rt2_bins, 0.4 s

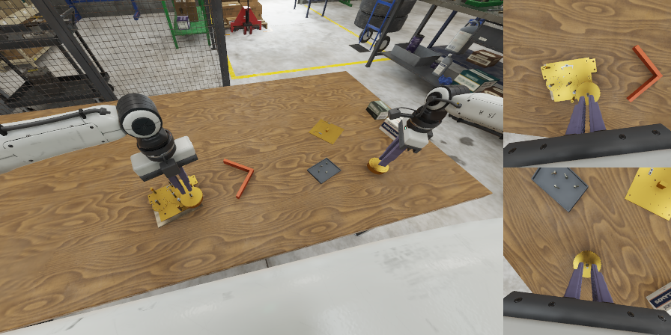R 435 -590 58, 0 0 -100, 80 -59 0, 18. L 431 128 117, 0 0 -100, 32 -95 0, 9. Base. Head -12 54. Camera 142 -15 569, 58 -12 -81, -21 -98 0

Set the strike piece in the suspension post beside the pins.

0 129 129 124 128 128 129 255 128 128 128 128 128 128 236 128 128 128 128 128
